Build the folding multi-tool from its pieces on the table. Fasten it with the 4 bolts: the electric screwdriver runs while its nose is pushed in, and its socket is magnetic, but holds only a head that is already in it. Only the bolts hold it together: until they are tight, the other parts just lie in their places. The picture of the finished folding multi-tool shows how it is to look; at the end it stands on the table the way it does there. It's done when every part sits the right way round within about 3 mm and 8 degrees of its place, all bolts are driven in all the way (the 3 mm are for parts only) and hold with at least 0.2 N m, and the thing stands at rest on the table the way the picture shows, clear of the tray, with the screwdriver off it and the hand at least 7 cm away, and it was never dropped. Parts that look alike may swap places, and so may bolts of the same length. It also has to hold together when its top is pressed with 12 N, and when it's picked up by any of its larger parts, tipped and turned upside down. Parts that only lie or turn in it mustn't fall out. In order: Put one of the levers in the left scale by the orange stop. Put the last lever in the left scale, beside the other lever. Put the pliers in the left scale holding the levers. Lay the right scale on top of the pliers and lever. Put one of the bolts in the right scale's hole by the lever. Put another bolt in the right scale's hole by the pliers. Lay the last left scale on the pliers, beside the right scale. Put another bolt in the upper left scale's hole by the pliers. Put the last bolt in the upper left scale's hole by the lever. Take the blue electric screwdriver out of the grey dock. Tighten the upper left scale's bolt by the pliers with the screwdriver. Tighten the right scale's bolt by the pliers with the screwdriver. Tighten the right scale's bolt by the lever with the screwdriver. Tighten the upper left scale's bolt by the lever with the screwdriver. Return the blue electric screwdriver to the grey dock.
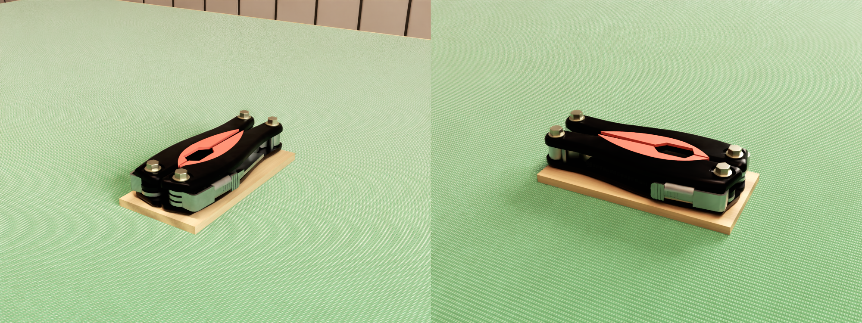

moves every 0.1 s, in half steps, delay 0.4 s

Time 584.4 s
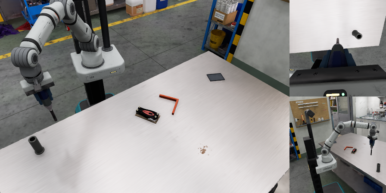C544 R396662411500600504419503441034e402595500

R596508556500500500500
R595508554
R595504552498498501500
R595504552
R594506553497498499500
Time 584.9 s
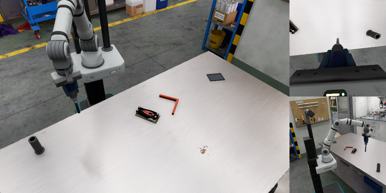C544 R421662425499600505418502442034e412587512

R594510550499496498500
R596514549499496498500
R596518549497496499500
R597520550497496499500
R596518553496496498500
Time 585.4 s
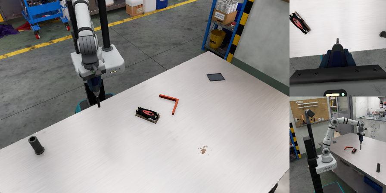C544 R445665438499600503419500441034e419582522

R596518553
R594520550499496498500
R589524546499496498500
R576532538499496498500
R560536535
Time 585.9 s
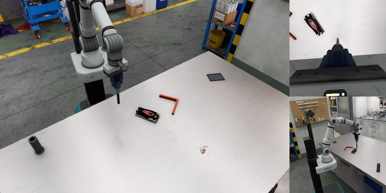C544 R470670451499600500421499438034e426581527

R543534524499498498500
R530530516
R517520508
R508514504
hold
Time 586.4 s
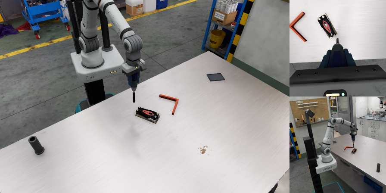C544 R489678461500600499423499436034e434583528

hold
hold
hold
hold
hold
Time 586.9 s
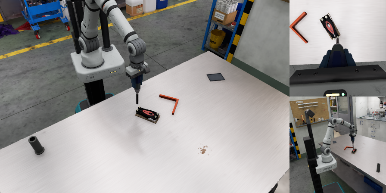C544 R492683463500600499423499436034e437584527

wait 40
R500498500
R500506500
R500516500
R500532500
R502544499
R502546499
R502540499
R498528501
R497516502
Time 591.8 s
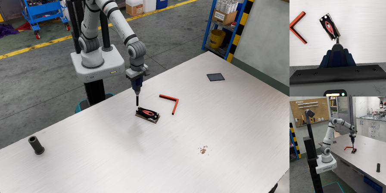C544 R492687463500600499423499436034e438585526

R498506501
R500506500
R500508500
hold
R498508501
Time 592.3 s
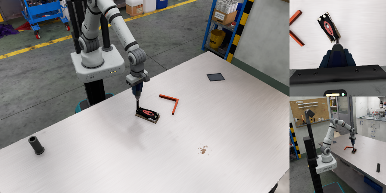C544 R492695463500600499423500436034e440587523

R500510500
hold
R503508498
R501508497
hold
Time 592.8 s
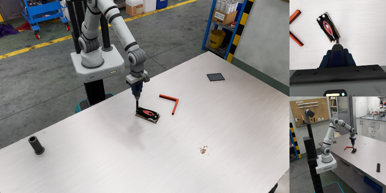C544 R492696463500600499423499436034e441587523

hold
hold
hold
hold
hold
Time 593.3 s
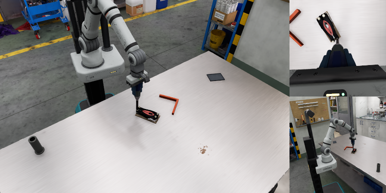C544 R492696463500600500423499436034e441588522

hold
hold
hold
hold
hold
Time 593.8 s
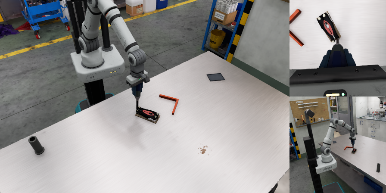C544 R492696463500600500423500436034e441588522

hold
hold
hold
hold
hold
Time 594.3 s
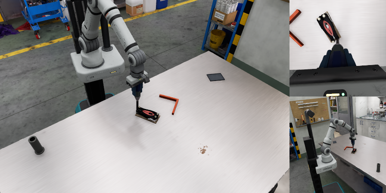C544 R492697463500600499423500436034e441588522

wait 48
R500508500
R500512500
R500516500
R502514499
R502516499
R502518499
R500520500
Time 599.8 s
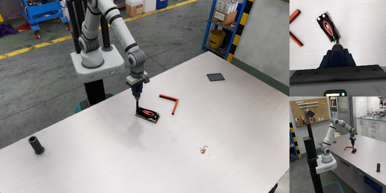C544 R492698463500600499423500436034e441588522

hold
hold
R501520497
hold
R499520498
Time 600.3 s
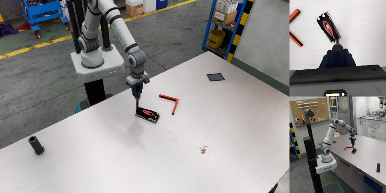C544 R492698463500600499423499436034e441588522

R500520500
R500520500
hold
R502520499
hold
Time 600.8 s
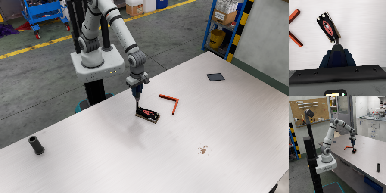C544 R492698463500600499423500436034e441588521

R500520500
R499520498
R499522498
hold
R502520499
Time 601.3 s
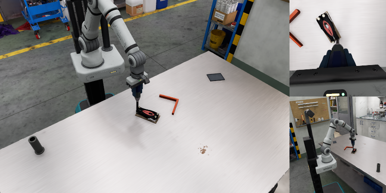C544 R492699463500600499423499436034e442588521

hold
R502520499
R500522500
hold
hold
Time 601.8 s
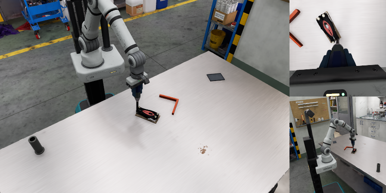C544 R492699463500600499423500436034e442588521

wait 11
R498522501
hold
hold
R498522501
hold
